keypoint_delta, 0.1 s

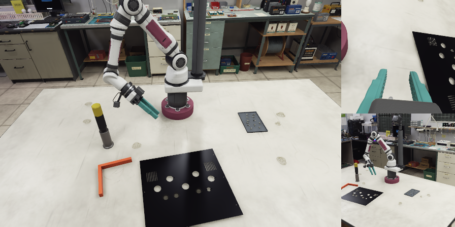R -83 552 698, 72 65 -24, -5 -30 -95, 36. Camera 675, -2 62 78, 100 3 0

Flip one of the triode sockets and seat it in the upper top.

R499509522504488454471493460
